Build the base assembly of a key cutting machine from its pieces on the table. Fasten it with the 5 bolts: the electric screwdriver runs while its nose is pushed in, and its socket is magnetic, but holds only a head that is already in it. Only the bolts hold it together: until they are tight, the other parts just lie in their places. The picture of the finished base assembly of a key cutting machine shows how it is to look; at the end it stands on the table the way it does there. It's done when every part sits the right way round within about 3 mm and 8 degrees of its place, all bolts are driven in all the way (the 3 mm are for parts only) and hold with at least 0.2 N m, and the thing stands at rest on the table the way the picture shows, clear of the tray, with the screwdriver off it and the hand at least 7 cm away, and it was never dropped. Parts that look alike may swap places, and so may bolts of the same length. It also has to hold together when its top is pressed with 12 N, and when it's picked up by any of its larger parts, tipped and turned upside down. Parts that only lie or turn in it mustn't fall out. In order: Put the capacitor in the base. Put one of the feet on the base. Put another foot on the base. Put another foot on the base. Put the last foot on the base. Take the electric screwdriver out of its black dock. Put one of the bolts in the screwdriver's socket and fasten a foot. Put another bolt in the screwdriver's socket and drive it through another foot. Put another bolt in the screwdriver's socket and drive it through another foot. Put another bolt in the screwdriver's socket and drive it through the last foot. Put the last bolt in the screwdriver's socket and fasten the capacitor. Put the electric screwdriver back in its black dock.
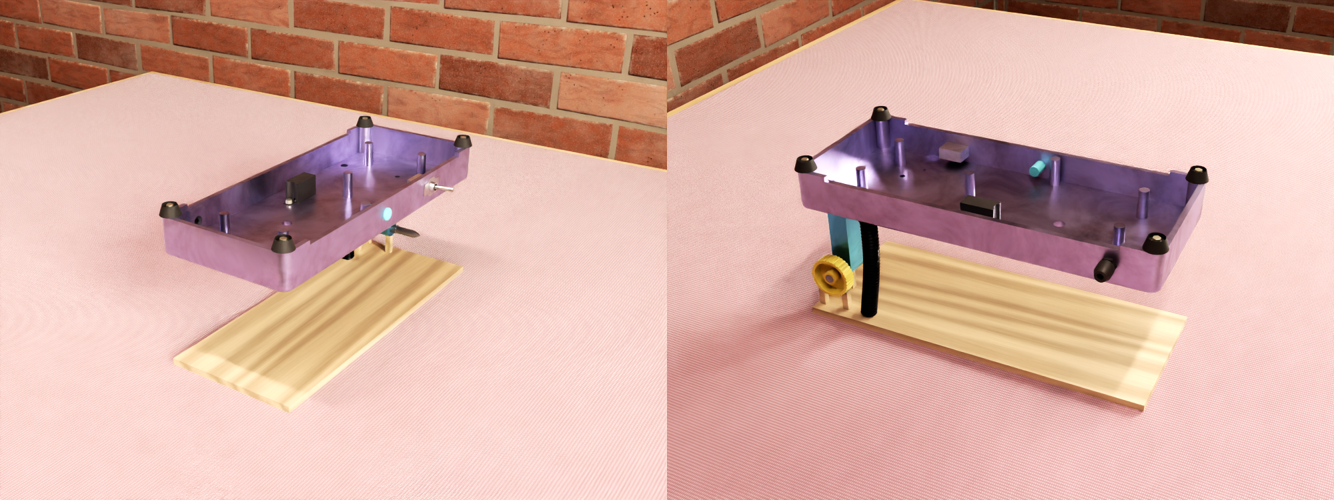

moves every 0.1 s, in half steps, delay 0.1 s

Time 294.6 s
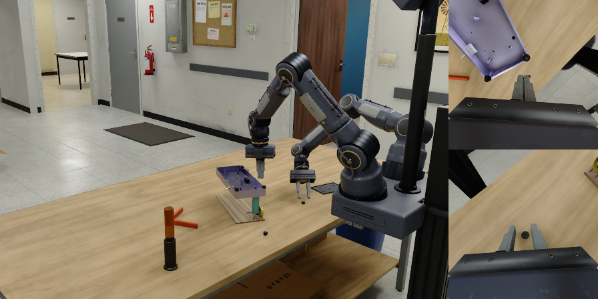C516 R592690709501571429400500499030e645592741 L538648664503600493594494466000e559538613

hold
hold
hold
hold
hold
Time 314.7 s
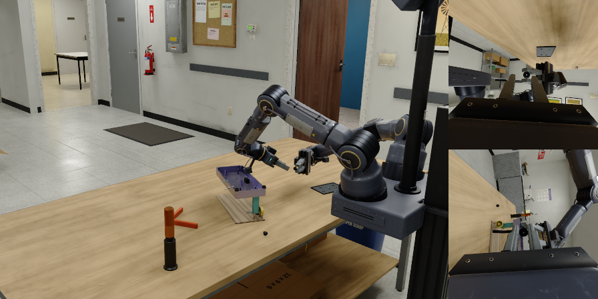C516 R582655709455500411498400500018e678621750 L571653706582550527470499595031e547568638

R493498484 L518508504
hold
hold
L501500498500500500503
hold
hold
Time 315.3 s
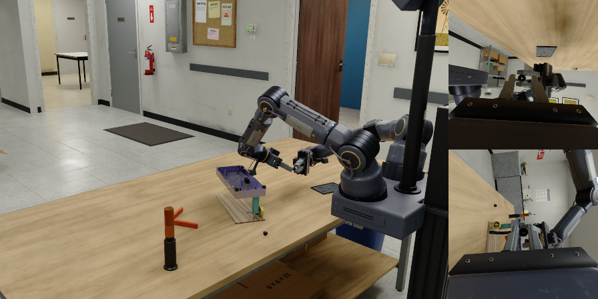C516 R581655707455500411499400500018e677622750 L574655707583549527468501595031e547570640

hold
L501498498502500501497
hold
hold
hold
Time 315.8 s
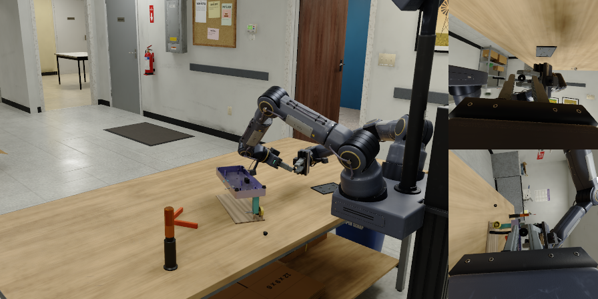C516 R581655707455500411499400500018e677622750 L574655707583549527468500595031e547569640

hold
hold
hold
L501498498500500500503
hold
hold
hold
L501500498500500500497
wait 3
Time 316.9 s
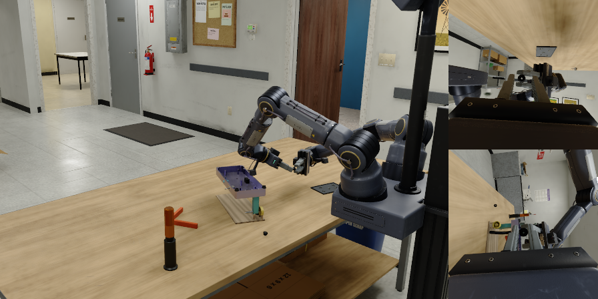C516 R581655707455500411499400500018e677622750 L574655707583549527468501595034e547570640

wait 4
L501498498500500500503
hold
L508502498
L514506499
L514506499500500500497
L512504500
